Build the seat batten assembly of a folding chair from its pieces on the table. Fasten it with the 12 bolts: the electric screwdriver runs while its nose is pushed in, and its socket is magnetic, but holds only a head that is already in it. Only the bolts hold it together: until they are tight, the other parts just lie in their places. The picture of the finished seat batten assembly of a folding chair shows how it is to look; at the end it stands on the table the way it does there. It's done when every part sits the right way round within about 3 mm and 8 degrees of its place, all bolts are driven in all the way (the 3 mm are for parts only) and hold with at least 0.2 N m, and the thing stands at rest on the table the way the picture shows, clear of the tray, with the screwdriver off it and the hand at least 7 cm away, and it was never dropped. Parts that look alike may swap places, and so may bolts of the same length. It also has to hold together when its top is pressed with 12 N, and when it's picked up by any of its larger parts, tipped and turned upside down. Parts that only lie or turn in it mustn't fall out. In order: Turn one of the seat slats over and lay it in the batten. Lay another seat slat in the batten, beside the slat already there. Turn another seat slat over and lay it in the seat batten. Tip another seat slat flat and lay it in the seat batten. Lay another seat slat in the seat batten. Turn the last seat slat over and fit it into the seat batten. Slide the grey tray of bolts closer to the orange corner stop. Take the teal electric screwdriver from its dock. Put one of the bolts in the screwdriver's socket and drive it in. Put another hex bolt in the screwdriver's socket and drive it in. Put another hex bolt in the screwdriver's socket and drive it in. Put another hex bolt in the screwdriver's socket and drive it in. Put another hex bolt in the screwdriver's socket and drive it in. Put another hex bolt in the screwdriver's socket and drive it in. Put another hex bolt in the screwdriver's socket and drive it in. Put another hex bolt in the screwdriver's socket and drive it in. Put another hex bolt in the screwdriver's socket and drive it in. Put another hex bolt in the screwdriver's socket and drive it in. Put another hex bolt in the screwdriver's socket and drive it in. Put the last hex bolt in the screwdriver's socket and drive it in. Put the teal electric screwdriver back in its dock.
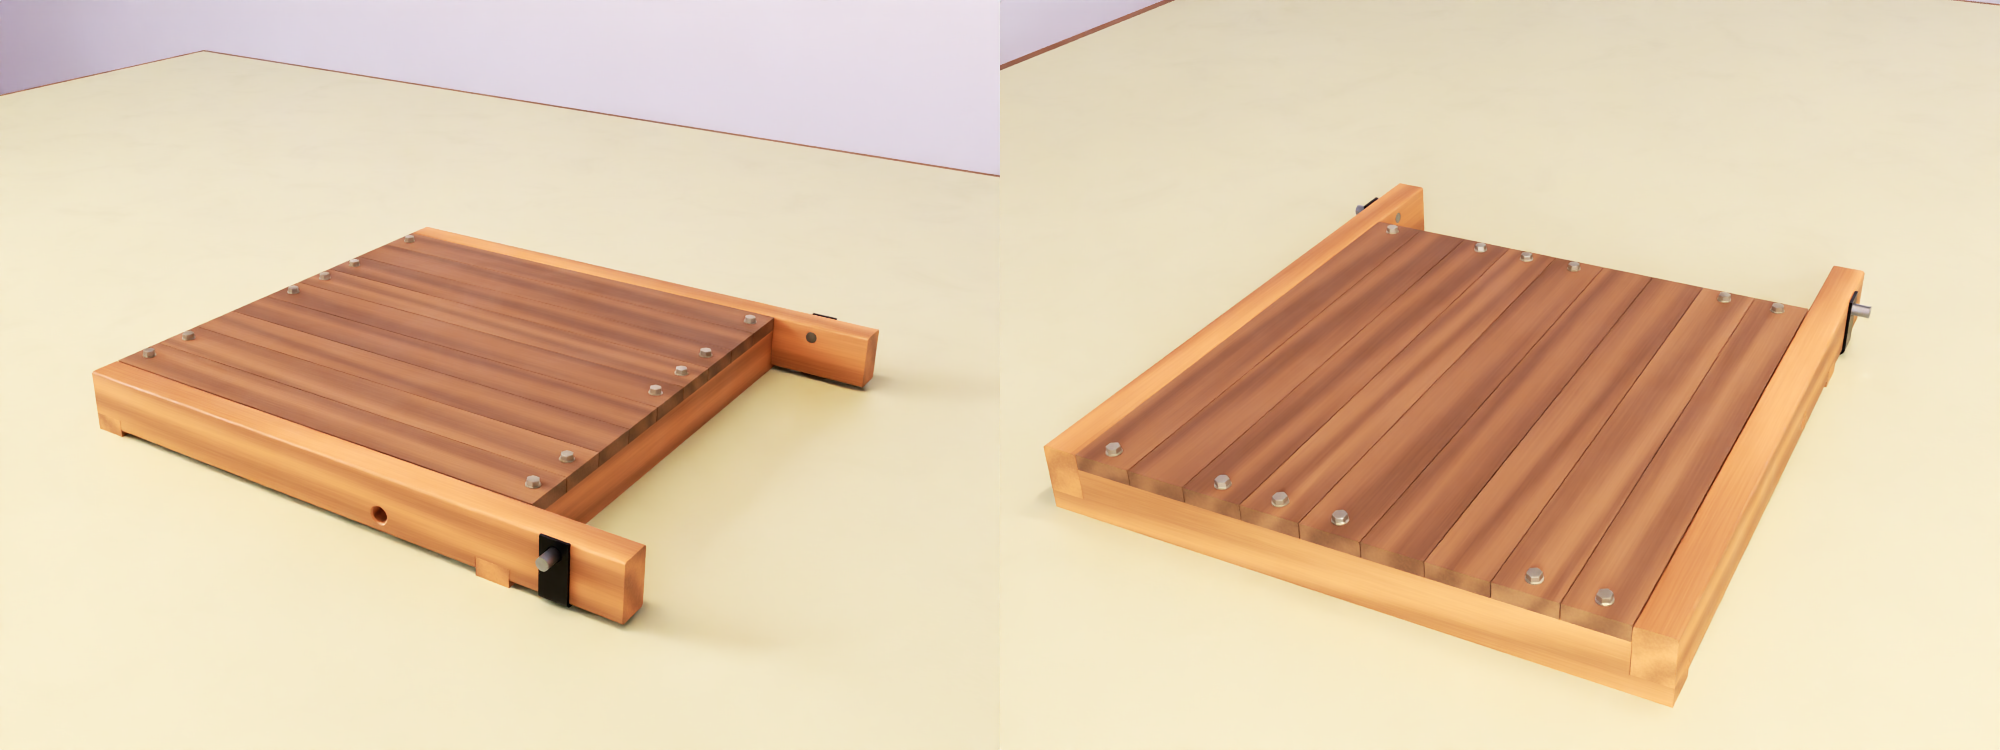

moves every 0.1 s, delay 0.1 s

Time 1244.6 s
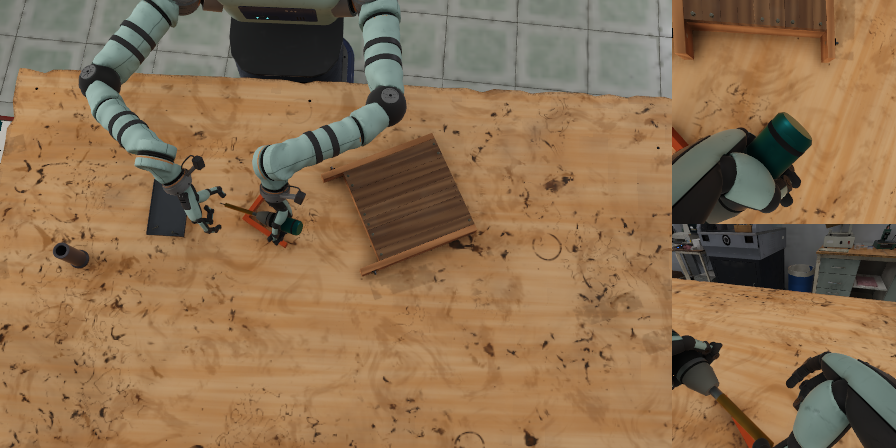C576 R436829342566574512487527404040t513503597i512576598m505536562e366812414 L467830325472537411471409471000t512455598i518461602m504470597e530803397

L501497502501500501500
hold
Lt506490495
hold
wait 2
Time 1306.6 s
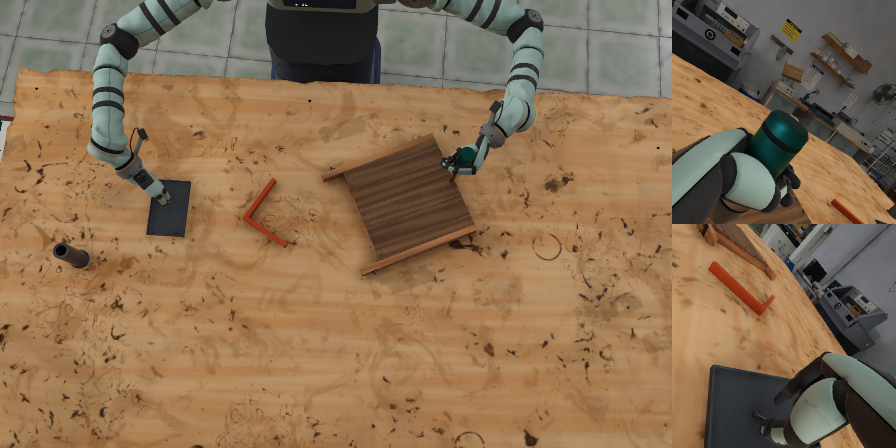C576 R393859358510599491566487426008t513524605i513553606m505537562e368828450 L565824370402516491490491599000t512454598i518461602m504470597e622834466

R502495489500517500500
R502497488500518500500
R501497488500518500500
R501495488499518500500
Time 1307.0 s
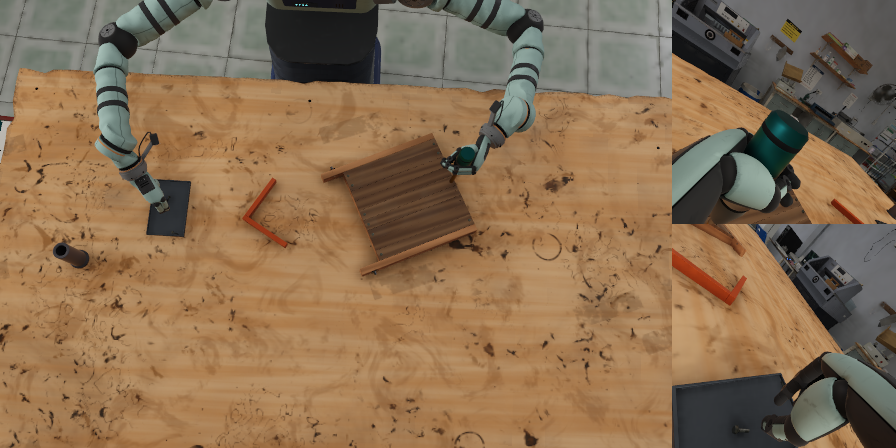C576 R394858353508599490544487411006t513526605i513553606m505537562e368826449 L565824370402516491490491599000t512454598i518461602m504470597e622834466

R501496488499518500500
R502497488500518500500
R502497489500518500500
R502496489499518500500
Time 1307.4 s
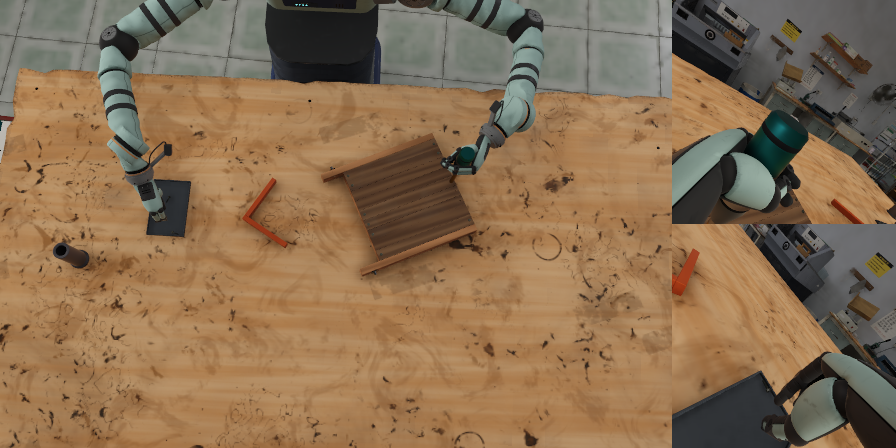C576 R394857347505599488517488402006t513526605i513553606m505537562e370824445 L565824370402516491490491599000t512454598i518461602m504470597e622834466

R502496489499517501500
R501497491500514501500
R500497494500510500500
hold
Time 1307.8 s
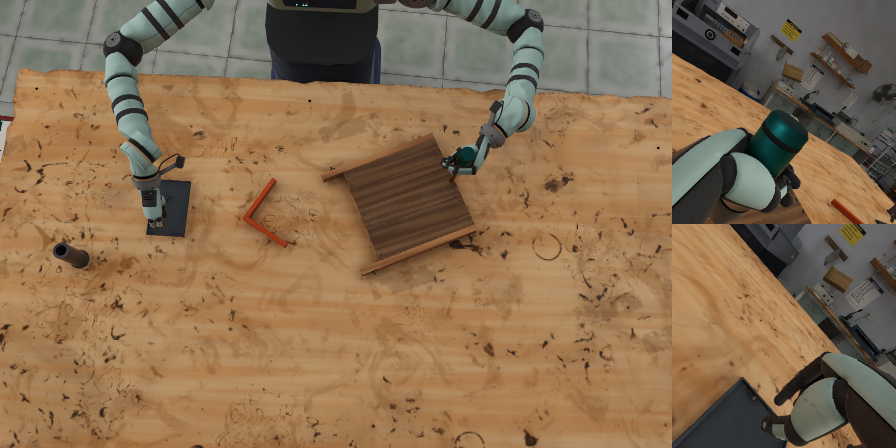C576 R395856343502599487496488401006t513526605i513553606m505537562e373824441 L565824370402516491490491599000t512454598i518461602m504470597e622834466

hold
hold
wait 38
R501499500
R504502499504501500500
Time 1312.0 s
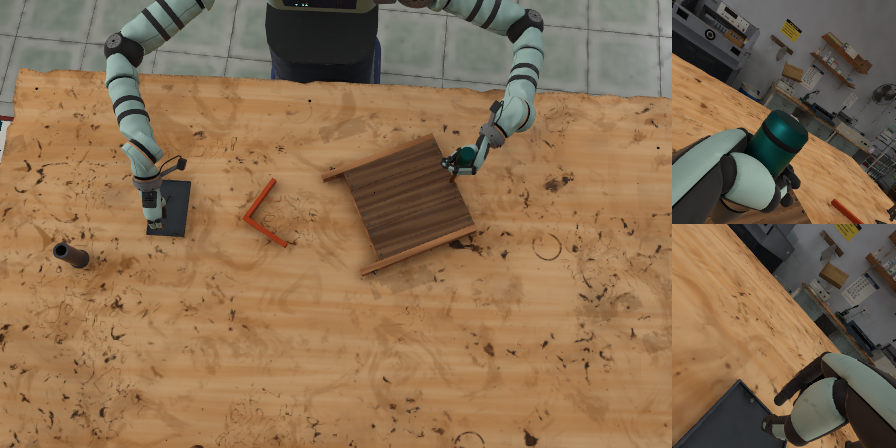C576 R395857343502599487496487401006t513526605i513553606m505537562e373824441 L565824370402516491490491599000t512455598i518461602m504470597e622834466

R507506497508501500500
R509507495510501500500
R509508495511501500500
R506506497507500500500 Lt507491496
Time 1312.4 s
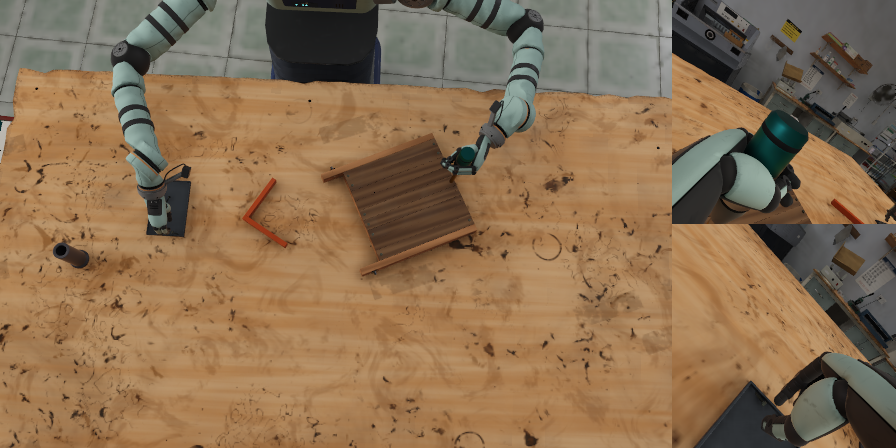C576 R398860341502600502494502400006t513526605i513553606m505537562e380824434 L565824370402516491490491599000t512455598i518461602m504470597e622834466

R503504500503500500500
R500503501
R499502501
R500502501
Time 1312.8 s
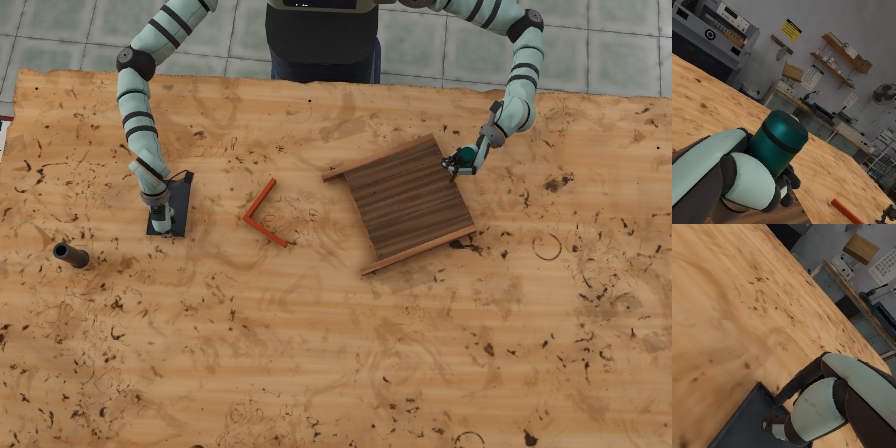C576 R399863341502600505494505400006t513526605i513553606m505537562e381825433 L565824370402516491490491599000t512455598i518461602m504470597e622834466

R500502501
R500501502
R500499503
R500498504
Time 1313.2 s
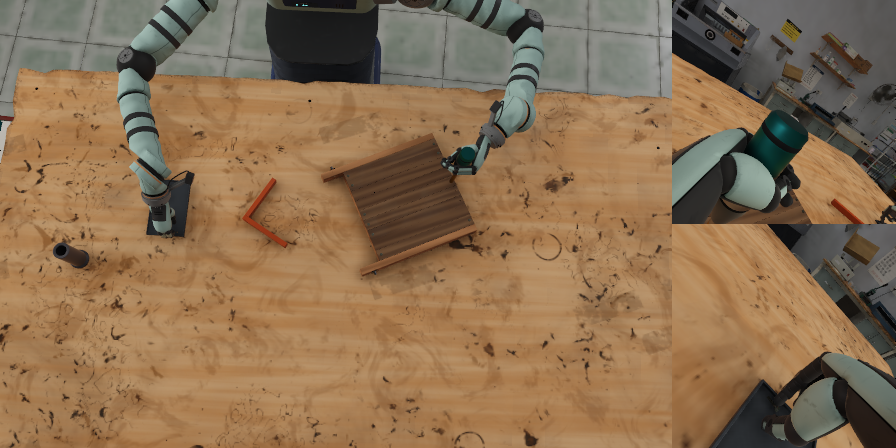C576 R399864341502600505494505400006t513526605i513553605m505537562e381825433 L565824370402516491490491599000t512455598i518461602m504470597e622834466

R500498505
R500498506
R501498505
R500497503
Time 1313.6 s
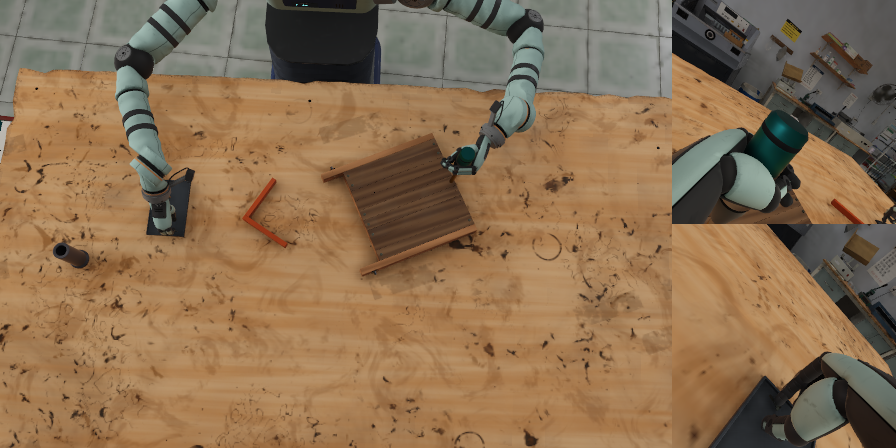C576 R399863343502600505494505400006t513526605i513553605m505537562e379825434 L565824370402516491490491599000t512455598i518461602m504470597e622834466

R500494502
R500494499
R500497496
R500499496
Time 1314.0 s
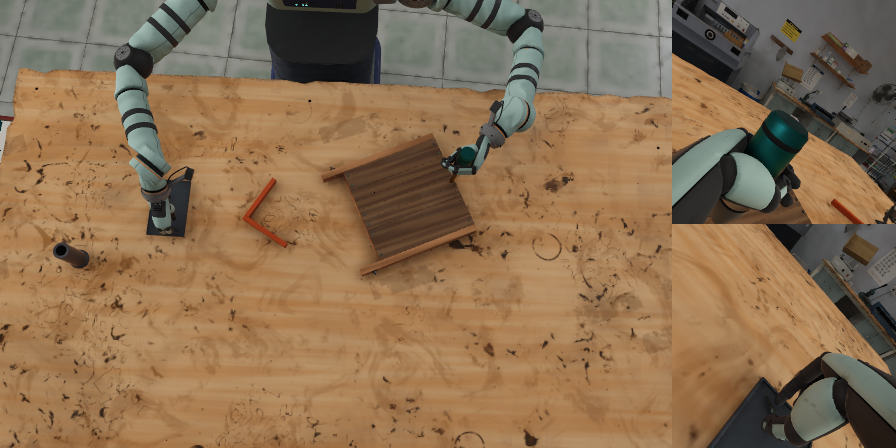C576 R399862342502600505494505400006t513526605i513553605m505537562e380825434 L565824370402516491490491599000t512455598i518461602m504470597e622834466

R500501498
R500502500
R500502501
R500501502
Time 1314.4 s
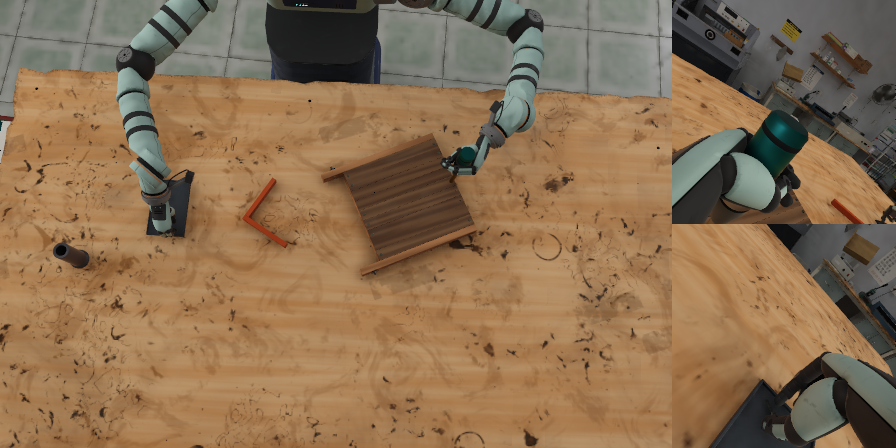C576 R399864341502600505494505400006t513526605i513553605m505537562e380825433 L565824370402516491490491599000t512455598i518461602m504470597e622834466

R501500504
R501499505
R501499505
R501499504
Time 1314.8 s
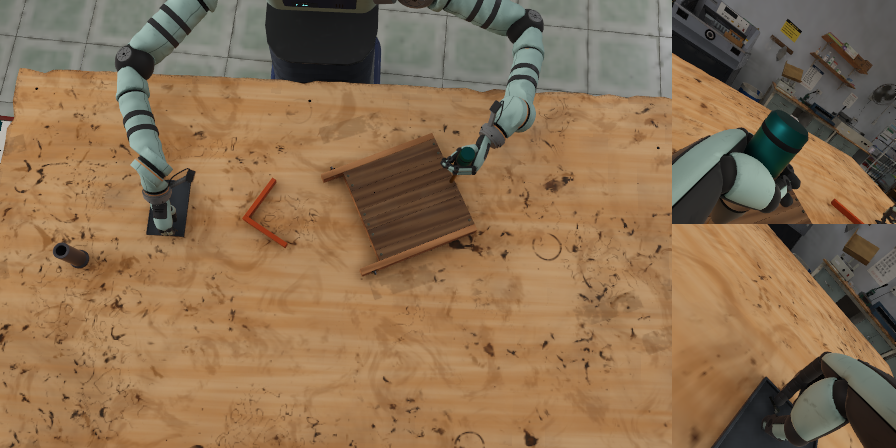C576 R399864343502600505494505400006t513526605i513553605m505537562e379825434 L565824370402516491490491599000t512455598i518461602m504470597e622834466

R501497503
R500494502
R499492501499502500500
R499491500497507500500
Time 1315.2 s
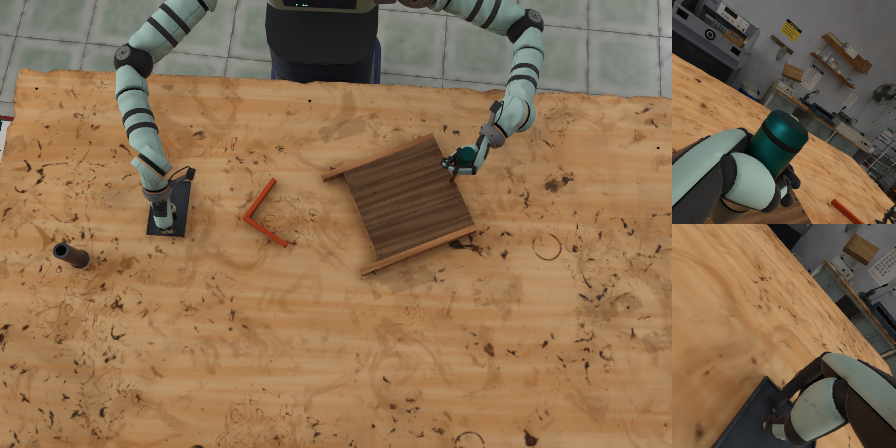C576 R399862343502600504493504400006t513526605i513553605m505537562e379825435 L565824370402516491490491599000t512455598i518461602m504470597e622834466

R499492499495513501500
R498493499495517502500
R498493498495518502500
R499493497494518502500
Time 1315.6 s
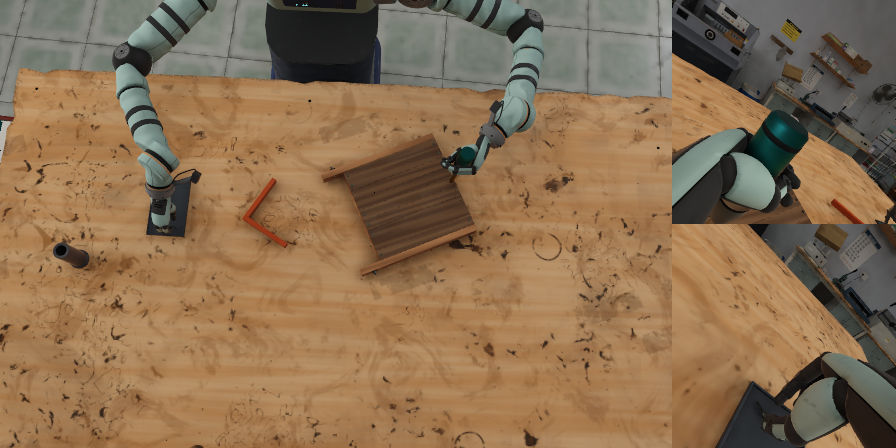C576 R399859342500600496466496406006t513526605i513553605m505537562e379824434 L565824370402516491490491599000t512455598i518461602m504470597e622834466

R499494497494517502500
R498494498494515502500
R499495499495513502500
R500497500498508501500
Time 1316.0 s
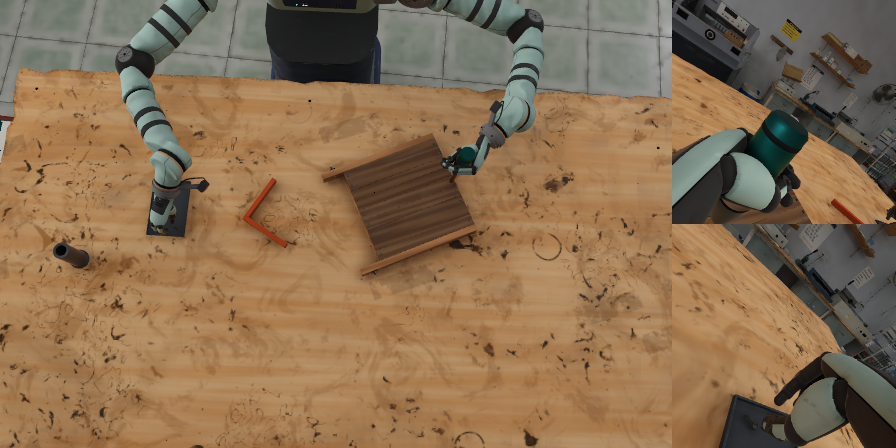C576 R398858340495599488447488416006t513526605i513553605m505537562e381824432 L565824370402516491490491599000t512455598i518461602m504470597e622834466

hold
hold
hold
hold
hold
Lt507492496
hold
hold
Lt507492497
hold
hold
Lt507491496
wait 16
Lm499502499
hold
hold
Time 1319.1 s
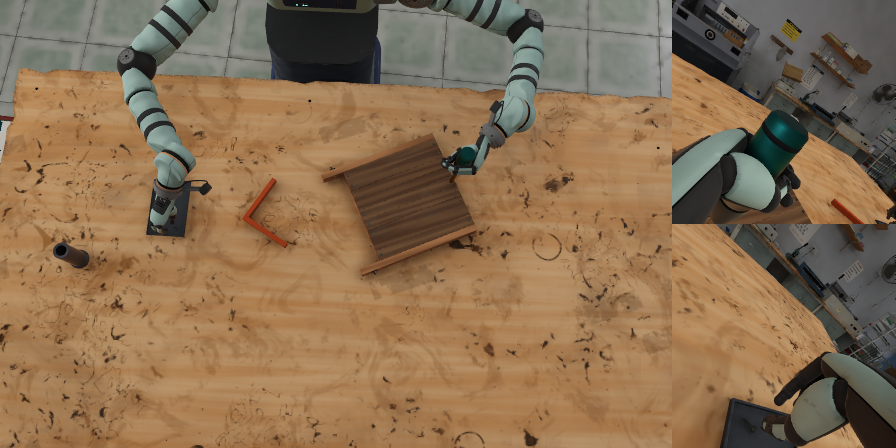C576 R398858340495599489447488416006t513526605i513553605m505537562e381824432 L565824370402516491490491599000t512455598i518461602m504470597e622834466

Lm500503497
hold
Lm500503498
Lm500502500
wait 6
R501502502500502500500
R503506503502505499500
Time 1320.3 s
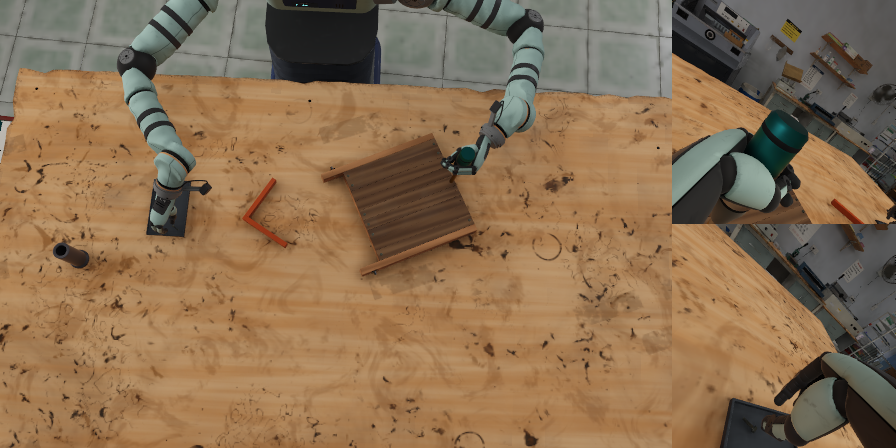C576 R398858341495599489446488417006t513526605i513553605m505537562e382824432 L565824370402516491490491599000t512455598i518461602m504470597e622834466

R505510503503507498500
R505512503502506498500
R503511503501504499500
R502507502501502499500 Lm499503498
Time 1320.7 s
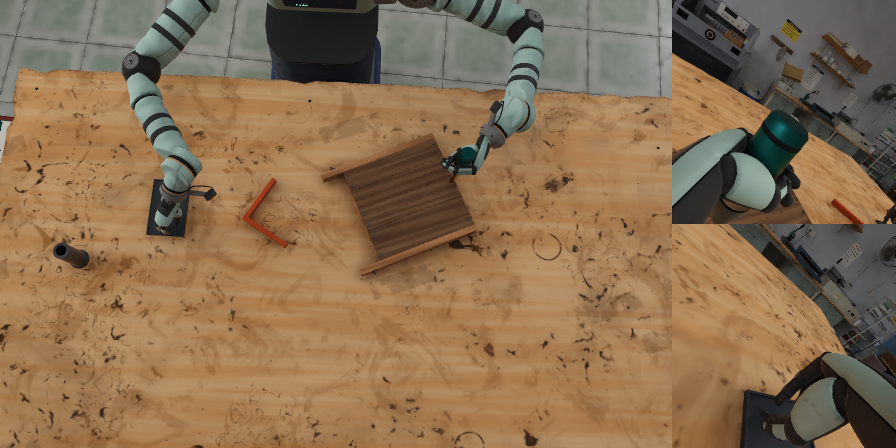C576 R400864342497600493438492422006t513526605i513553605m505537562e384827430 L565824370402516491490491599000t512455598i518461602m504470597e622834466

R500503502
R499502501 Li499507497
R499502501
Li499506497
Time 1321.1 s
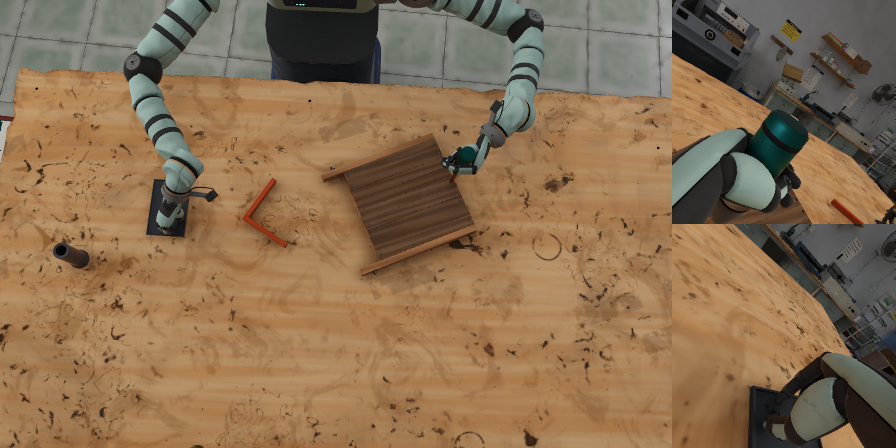C576 R401864342497600493438493422005t513527604i513553605m505537562e384827430 L565824370402516491490491599000t513455598i518461602m504470597e622834466

Rt500502500i500496500
Rt500504500i500495500 Li499505497m500504497
Ri501494500
Rt500505500i501494500 Li498504498m500503498
Rt500505500i501494500 Lt505492497
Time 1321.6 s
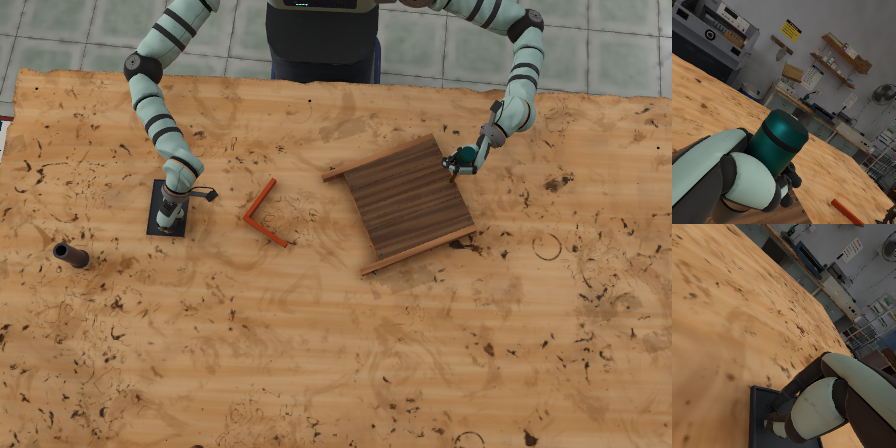C576 R401864342497600493438493422001t513529605i514547606m505537562e384827430 L565824370402516491490491599000t513454598i519461601m504470597e622834466

Rt500505500
Rt500506500i500497499 Li499507497
Rt500503499i500497499 Lm499503499
Rt500505498i500498499m500500498 Li499506497
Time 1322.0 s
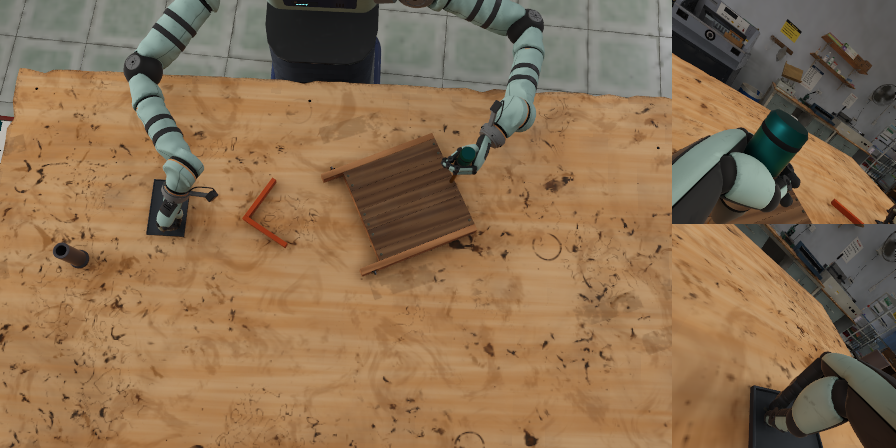C576 R401864342497600493438493422000t513532605i514541605m505537562e384827430 L565824370402516491490491599000t513455598i519461602m504470597e622834466

Rt501507498i501495498m500500497 Li498503499m499503498
R498502501500501500500 Li498502499m499504496
R497502502500504501500m500500498 Li498503499
R496502503500507501500t500503499i499504501e503499496 Li498506498m500504498
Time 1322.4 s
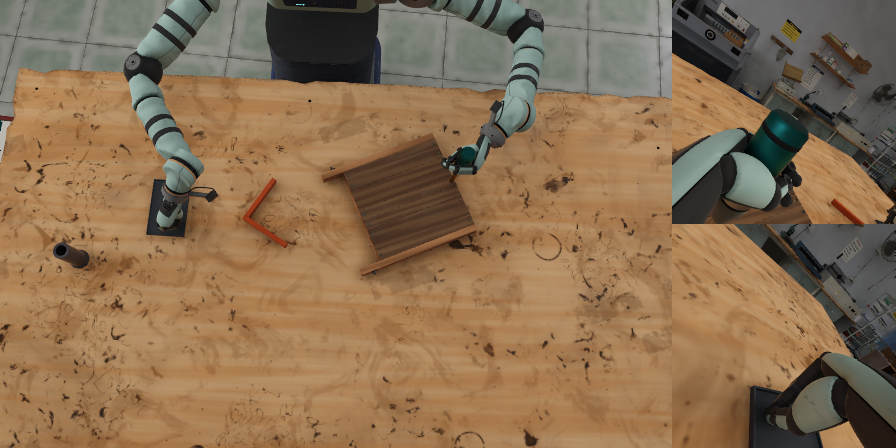C576 R400864342497600493437493423000t513533605i515537604m505537560e385827430 L565824370402516491490491599000t513454598i520460602m504470597e622834466

R494502504500510500500m500500501 Lm500503499
R492502504500512500500m500500502
R492502504500513500500t500506499i501497499m500500501
R494502505500514500500m500500499
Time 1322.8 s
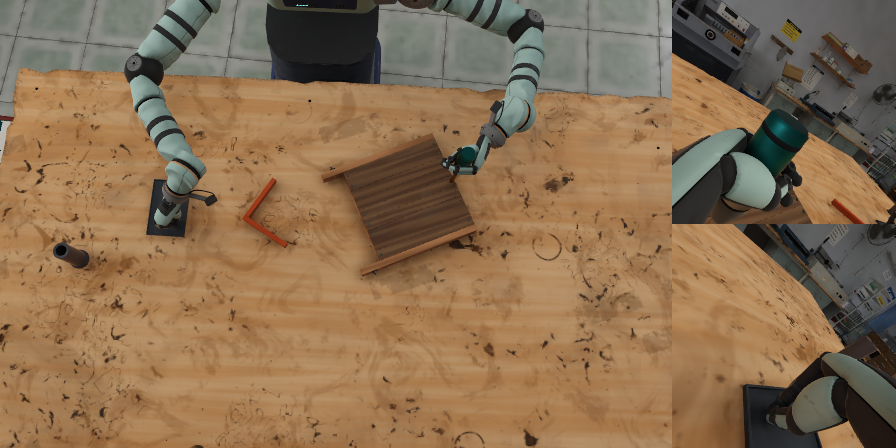C576 R398864343496600493425493434000t513533605i515539604m505537560e386827428 L565824370402516491490491599000t513454598i520460602m504470597e622834466

R495501506500515501500
R495501507501516501500i500497499 Li497506497
R496501508501516500500m500500499
R497501508500516500500
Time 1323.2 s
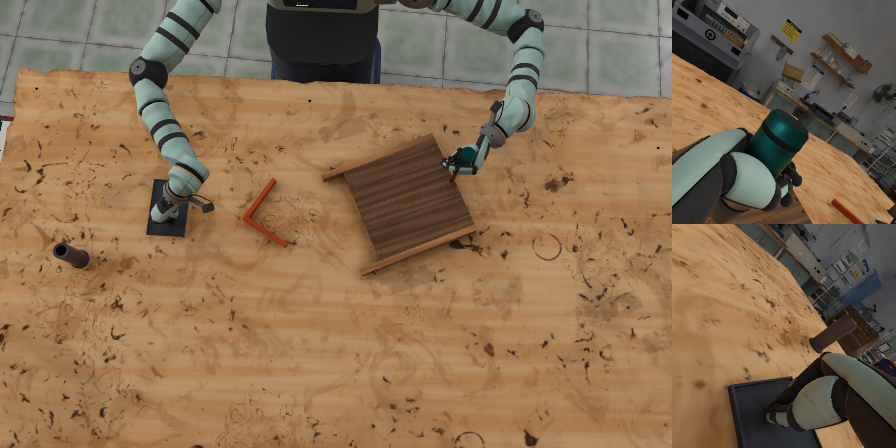C576 R397864345495600495412493453000t513534605i515539604m505537559e389827426 L565824370402516491490491599000t513454598i519460602m504470597e622834466

R498501507500514500500t500505498 Li498507496
R498501505501511501500 Li498508496
Rt500501499i500501500m500500501
R499500502500502500500t500496499i499508501m500500503 Li498507497
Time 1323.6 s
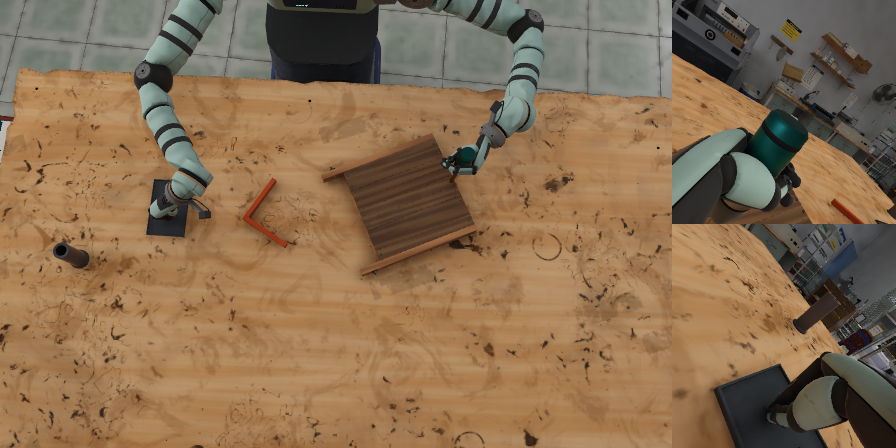C576 R396864347494600496405493470000t513534605i515539604m505537559e392827424 L565824370402516491490491599000t513454598i519460602m504470597e622834466

Rt500493499i498513501m500500504
Rt500493500
Ri498514499 Li498508496
hold
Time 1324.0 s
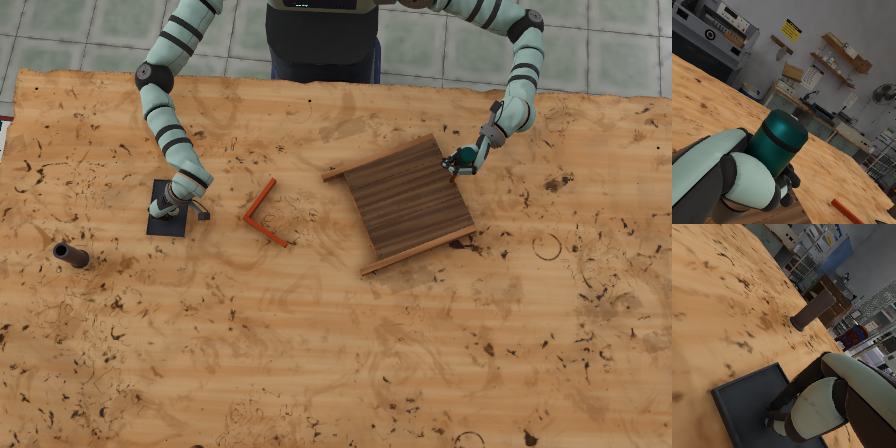C576 R396864348494600496405493471002t513529604i513549605m505537562e392827424 L565824370402516491490491599000t512455598i518460602m504470597e622834466

Rt500497500i500502500 Lt507491496i499510495
Rt500496501 Li500512493m500502499
R501495501 Li499510495m500502500
R501491501500499500500t500496501 Li499505498
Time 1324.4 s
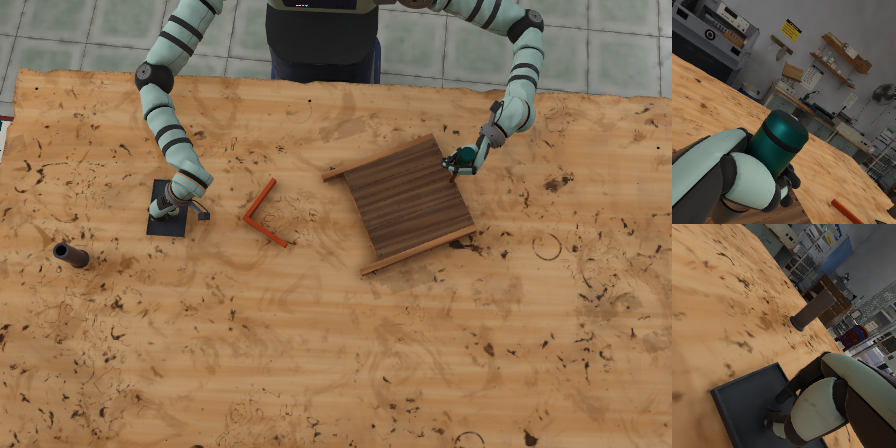C576 R396864348494600496405493471005t513527604i513554605m505537563e392827424 L565824370402516491490491599000t513455599i519462601m504470597e622834466

R500487502500497500500t500499500i500499500 Li498503499
R499486504500495500500t500501500 Li498503499m499503498
R499487505500490500500 Li498505497
R500489507500486500500 Li498507496m499503497
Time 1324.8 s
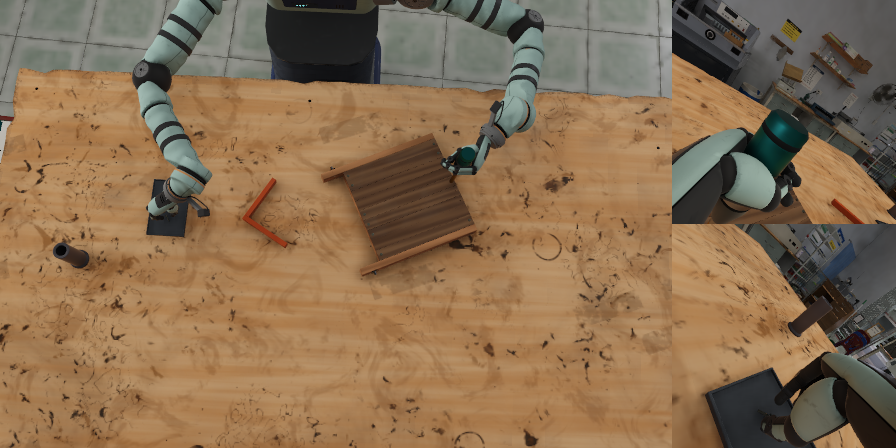C576 R396859348494600496407493464007t513525605i513553605m505537563e389825426 L565824370402516491490491599000t513455598i519460602m504469598e622834466

R500490508500485500500 Li498506497m500504497
R500490507500485499500
R500492506500488499500 Lm500503498
R500494505500491500500
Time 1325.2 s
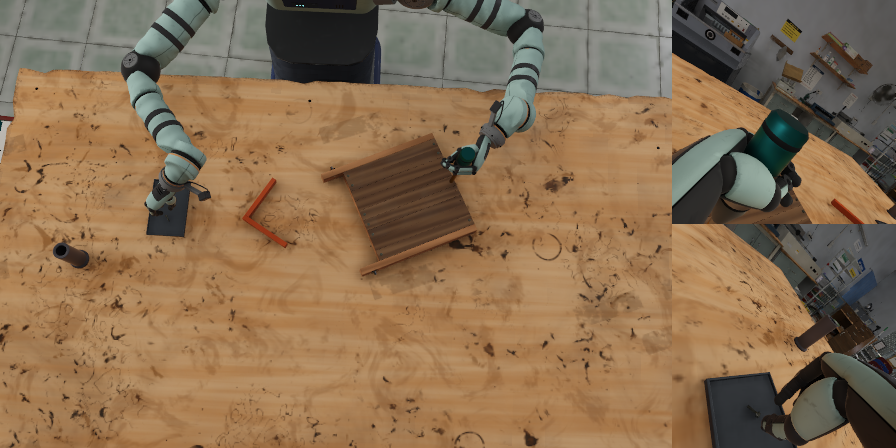C576 R396855351495600494417493444006t513526605i513553605m505537563e382824431 L565824370402516491490491599000t513455598i519460602m504470597e622834466

Lt505492496m500503499
hold
hold
hold
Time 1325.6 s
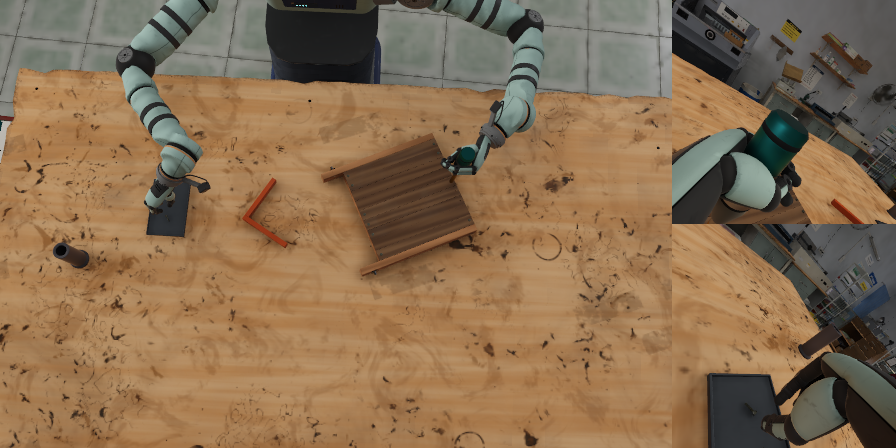C576 R396854351495600494421493440006t513526605i513553605m505537563e381824432 L565824370402516491490491599000t513454598i519460602m504470597e622834466

hold
hold
hold
Lm499503497
hold
hold
Lm500503498
Lt504492497
Lm500503499
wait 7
Rt500499500i500501501
Rt499492501i499509502
Rt499480502i499522502
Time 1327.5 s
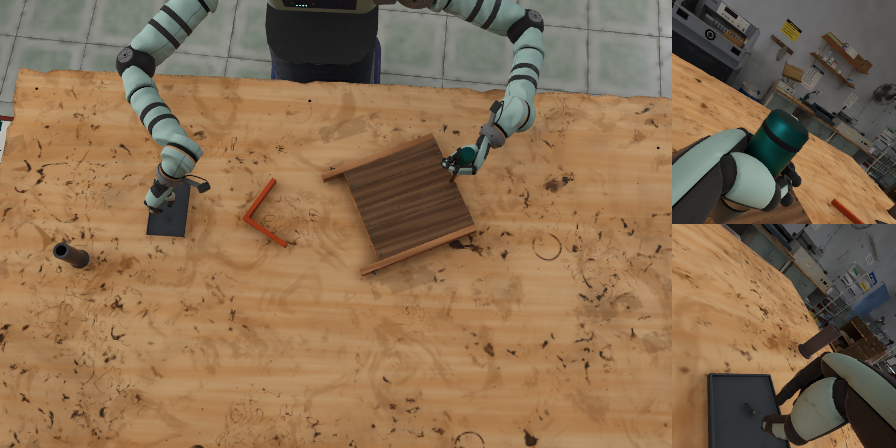C576 R396854351495600494421493440007t513525605i513554606m505537563e381824432 L565824370402516491490491599000t513455599i519460602m504469598e622834466

Rt500470499i500528499
Rt501472497i501526496
hold
Rt500491498
